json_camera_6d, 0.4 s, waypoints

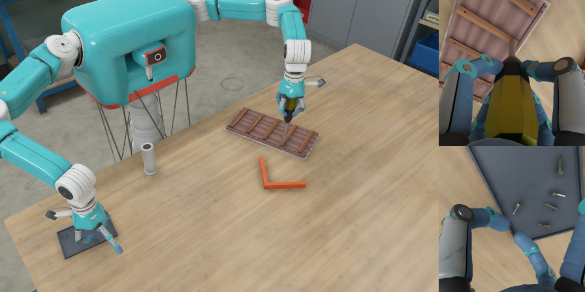R -338 244 1023, 0 74 68, 59 -55 59, 12, tips 0 -13 111, 96 0 109, 0 13 111, -96 0 109. L 226 -114 1219, 0 74 67, 72 47 -52, 26, tips 0 21 120, 21 0 121, 0 -19 120, -19 0 120. Base. Camera 903, 0 -73 -68
{"right": {"position": [-0.338, 0.244, 1.023], "rotation": [-0.807, -0.400, 0.435, 0.591, -0.545, 0.594], "gripper": 0.012, "thumb": [0.000, -0.013, 0.111], "index": [0.096, 0.000, 0.109], "middle": [0.000, 0.013, 0.111], "ring": [-0.096, 0.000, 0.109]}, "left": {"position": [0.226, -0.114, 1.219], "rotation": [0.696, -0.485, 0.529, 0.718, 0.465, -0.518], "gripper": 0.026, "thumb": [0.000, 0.021, 0.120], "index": [0.021, 0.000, 0.121], "middle": [0.000, -0.019, 0.120], "ring": [-0.019, 0.000, 0.120]}, "base": [0.000, 0.000, 0.000]}

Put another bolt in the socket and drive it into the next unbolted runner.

{"right": {"position": [-0.337, 0.244, 1.024], "rotation": [-0.807, -0.400, 0.435, 0.591, -0.545, 0.595], "gripper": 0.012, "thumb": [0.000, -0.013, 0.111], "index": [0.096, 0.000, 0.109], "middle": [0.000, 0.013, 0.111], "ring": [-0.096, 0.000, 0.108]}, "left": {"position": [0.226, -0.109, 1.223], "rotation": [0.696, -0.486, 0.528, 0.718, 0.467, -0.516], "gripper": 0.012, "thumb": [0.001, -0.004, 0.104], "index": [-0.018, 0.005, 0.090], "middle": [0.004, 0.013, 0.096], "ring": [0.015, 0.005, 0.094]}, "base": [0.000, 0.000, 0.000]}
